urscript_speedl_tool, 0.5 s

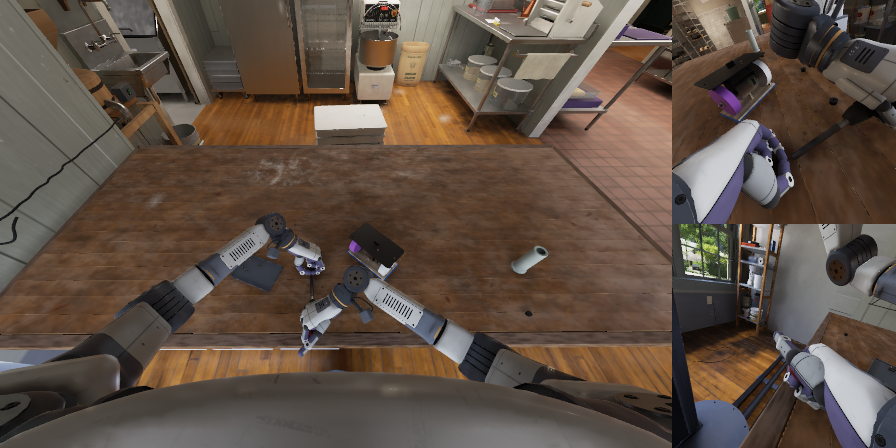R -62 691 122, -16 85 -50, -94 -29 -19, 0, tips 68 94 80, 21 42 76, 5 34 62, -11 31 59, -28 42 71. L -83 704 332, 3 94 -35, -100 0 -9, 0, tips 18 -41 105, 19 -53 107, 6 -45 63, -10 -43 56, -22 -42 51. Base. Head 0 52. Camera 699, 0 79 61, 100 0 0

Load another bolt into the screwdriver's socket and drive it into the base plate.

speedl(in_tool([0.000, 0.000, 0.000, 0.00, 0.00, 0.00]), a=5) # right
rq_move(255) # right
set_thumb([0.000, 0.000, 0.000]) # right
set_index([0.000, 0.000, 0.000]) # right
set_middle([0.000, 0.000, 0.000]) # right
set_ring([0.000, 0.000, 0.000]) # right
set_little([0.000, 0.000, 0.000]) # right
speedl(in_tool([-0.001, 0.000, 0.002, 0.00, 0.00, 0.00]), a=5) # left
rq_move(255) # left
set_thumb([0.000, 0.000, 0.000]) # left
set_index([0.000, 0.000, 0.000]) # left
set_middle([0.000, 0.000, 0.000]) # left
set_ring([0.000, 0.000, 0.000]) # left
set_little([0.000, 0.000, 0.000]) # left
set_base([0.000, 0.000, 0.000])
set_head([0.00, 0.00])
